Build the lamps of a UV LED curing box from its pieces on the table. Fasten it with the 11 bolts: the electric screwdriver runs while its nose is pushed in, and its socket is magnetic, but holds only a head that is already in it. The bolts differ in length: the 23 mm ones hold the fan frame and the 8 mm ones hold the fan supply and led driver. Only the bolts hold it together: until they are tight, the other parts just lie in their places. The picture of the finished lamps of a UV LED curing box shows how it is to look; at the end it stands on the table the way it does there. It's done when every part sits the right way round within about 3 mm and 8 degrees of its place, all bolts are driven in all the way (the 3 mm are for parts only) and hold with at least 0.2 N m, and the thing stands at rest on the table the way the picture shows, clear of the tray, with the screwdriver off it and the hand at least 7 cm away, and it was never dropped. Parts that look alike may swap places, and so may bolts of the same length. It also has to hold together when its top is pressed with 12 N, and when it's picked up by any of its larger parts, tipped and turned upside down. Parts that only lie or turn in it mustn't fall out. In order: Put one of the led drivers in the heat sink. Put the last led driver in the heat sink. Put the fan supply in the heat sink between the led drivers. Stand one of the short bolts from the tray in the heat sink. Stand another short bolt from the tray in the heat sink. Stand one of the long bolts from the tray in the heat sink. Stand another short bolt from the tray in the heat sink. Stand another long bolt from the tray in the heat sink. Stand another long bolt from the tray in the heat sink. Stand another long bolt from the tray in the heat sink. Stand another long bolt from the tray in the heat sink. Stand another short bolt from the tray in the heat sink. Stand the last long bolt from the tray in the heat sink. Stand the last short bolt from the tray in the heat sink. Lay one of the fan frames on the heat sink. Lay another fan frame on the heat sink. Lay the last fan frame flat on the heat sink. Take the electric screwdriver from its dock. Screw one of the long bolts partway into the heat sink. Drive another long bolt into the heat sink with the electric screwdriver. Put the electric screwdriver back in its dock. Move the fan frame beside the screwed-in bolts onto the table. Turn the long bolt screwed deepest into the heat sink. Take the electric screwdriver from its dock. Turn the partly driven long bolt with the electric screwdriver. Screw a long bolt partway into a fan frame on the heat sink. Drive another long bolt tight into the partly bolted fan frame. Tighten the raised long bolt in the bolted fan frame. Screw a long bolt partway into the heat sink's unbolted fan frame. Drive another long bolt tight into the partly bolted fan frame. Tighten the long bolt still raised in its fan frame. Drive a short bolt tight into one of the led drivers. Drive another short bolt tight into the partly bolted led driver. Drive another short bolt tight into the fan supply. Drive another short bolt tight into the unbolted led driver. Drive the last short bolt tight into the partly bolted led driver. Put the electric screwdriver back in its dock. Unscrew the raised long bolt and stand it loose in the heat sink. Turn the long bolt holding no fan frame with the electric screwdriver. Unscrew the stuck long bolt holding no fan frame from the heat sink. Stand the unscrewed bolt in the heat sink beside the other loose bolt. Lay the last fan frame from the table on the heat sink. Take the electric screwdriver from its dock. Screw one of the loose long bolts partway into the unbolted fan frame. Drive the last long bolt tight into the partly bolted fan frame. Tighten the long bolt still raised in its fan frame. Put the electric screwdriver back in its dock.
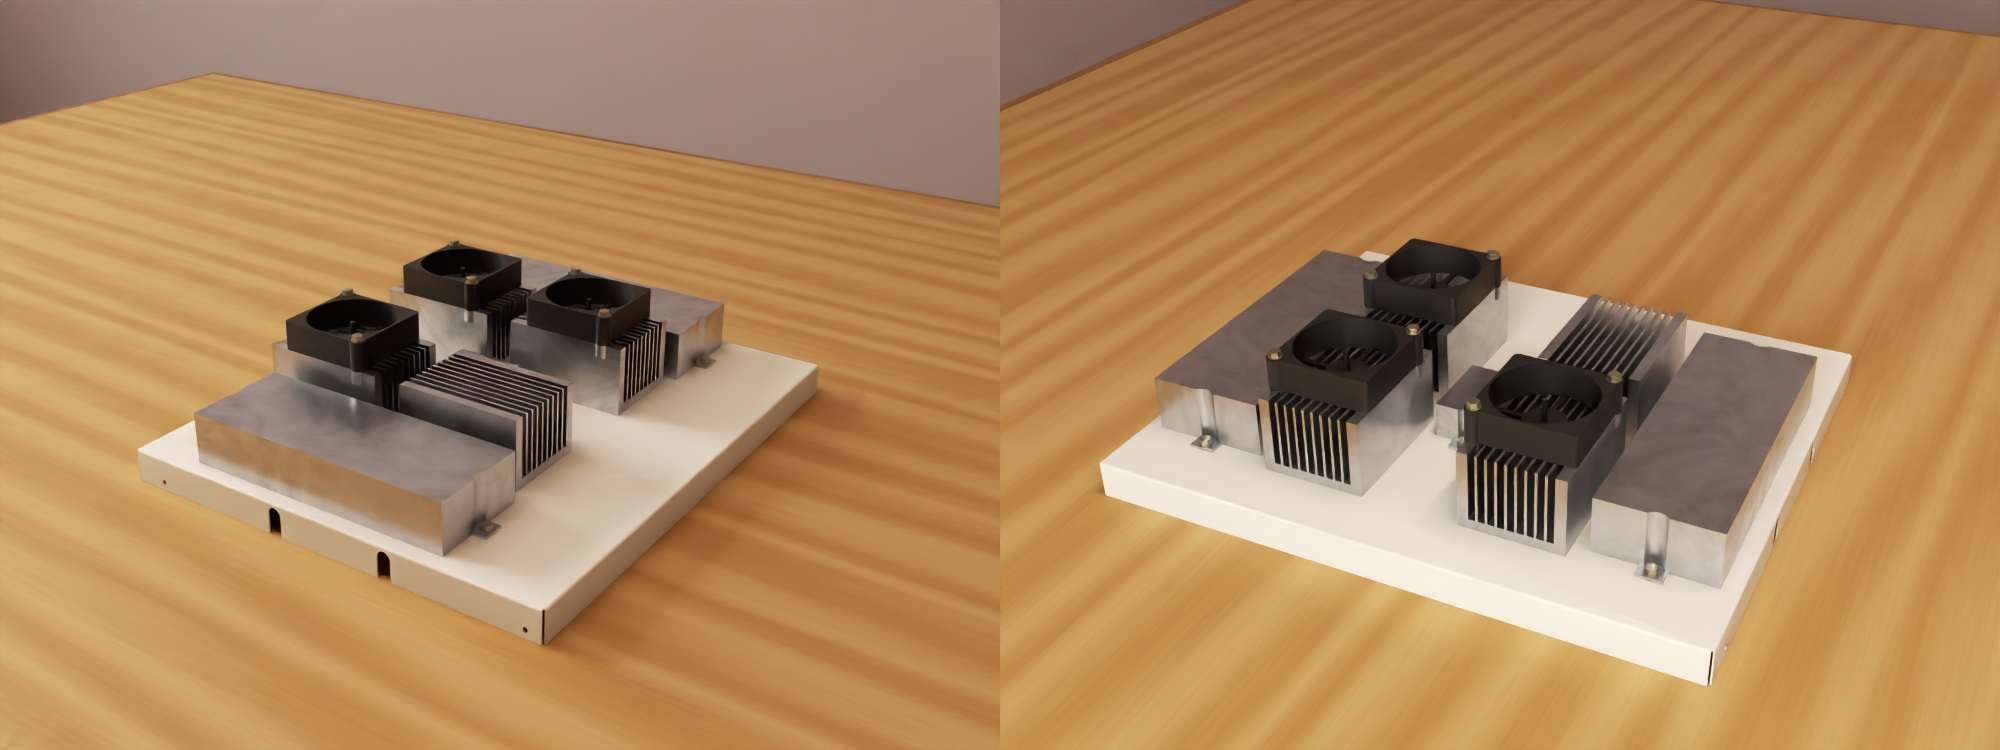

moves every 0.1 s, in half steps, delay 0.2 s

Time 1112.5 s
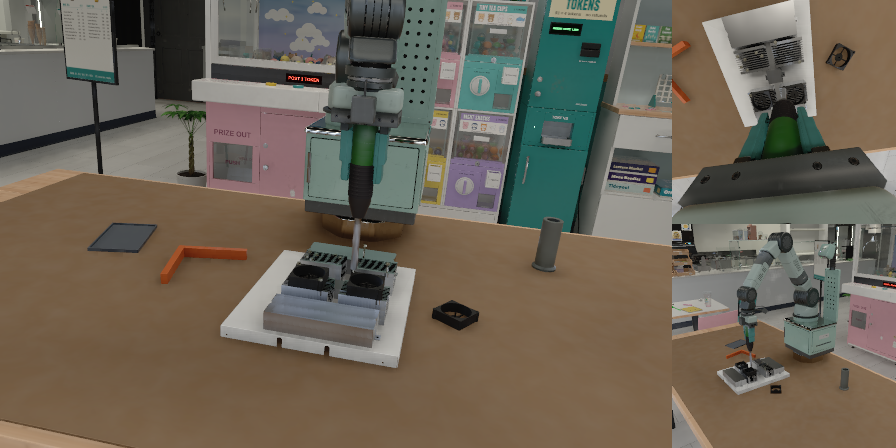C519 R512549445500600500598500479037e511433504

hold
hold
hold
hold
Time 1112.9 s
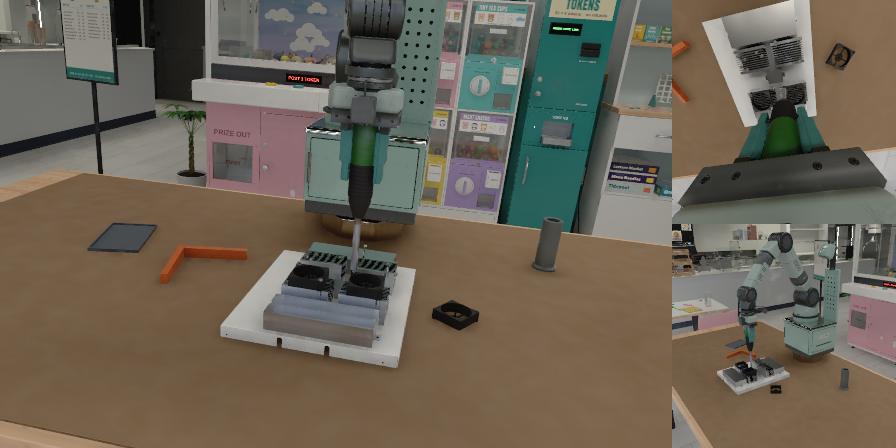C519 R512549445500600500598500479037e511433504

hold
hold
hold
hold
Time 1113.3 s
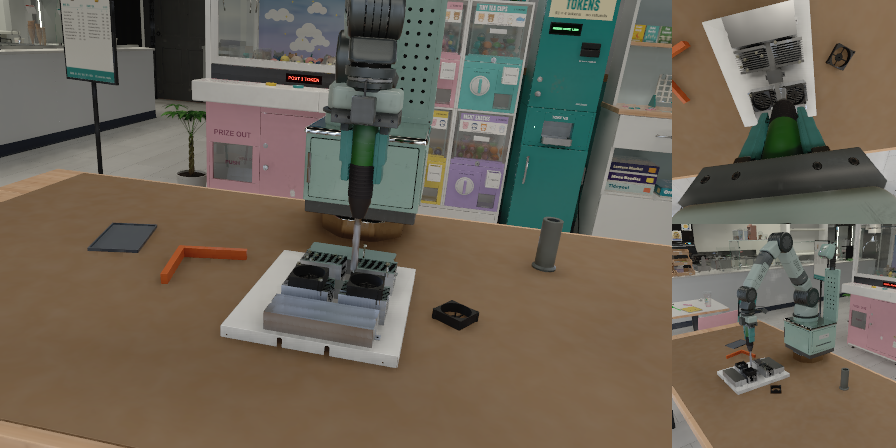C519 R512549445500600500598500479037e511433504

hold
hold
R500502500
R498488501
R497472502
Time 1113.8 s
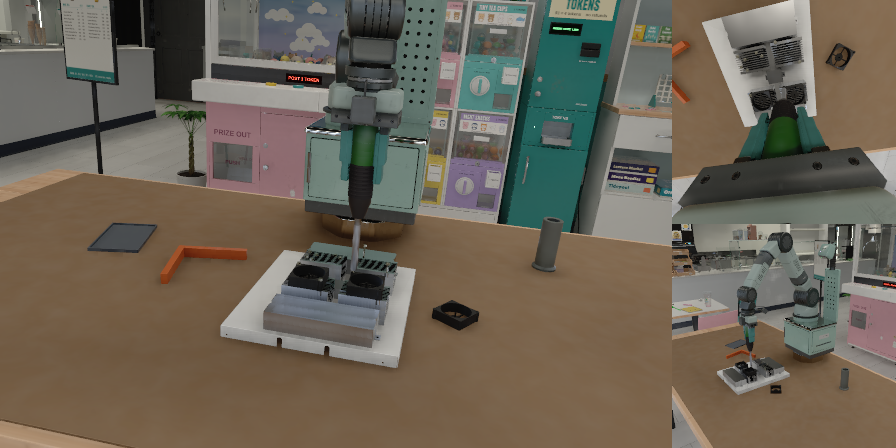C519 R512549445500600500598500479037e511433504

R485458520
R469452543
R451460567
R442476578
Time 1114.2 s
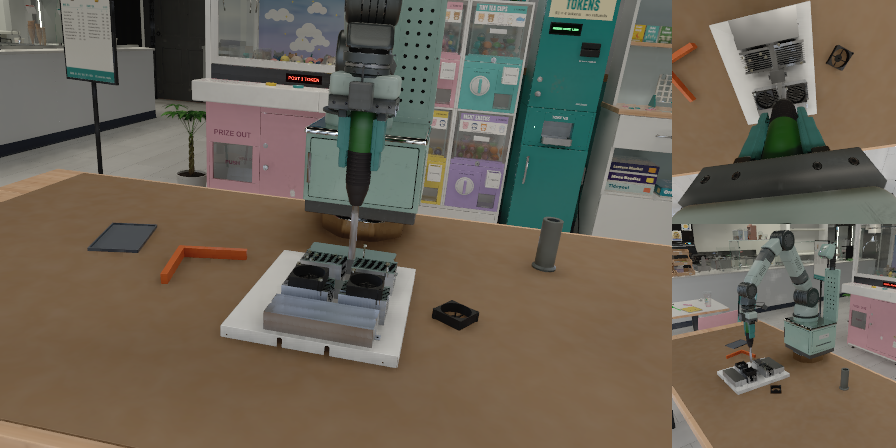C519 R508542450500600500598500479037e510429511

R445492583
R458504577
R472516558
R485524535
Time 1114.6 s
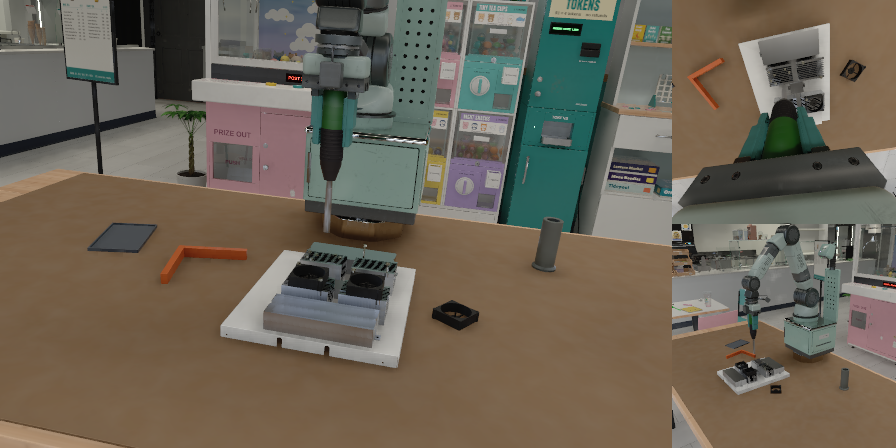C519 R498540466500600499598500479037e508424523

R494520516
R498510504
R500504500
R502504499
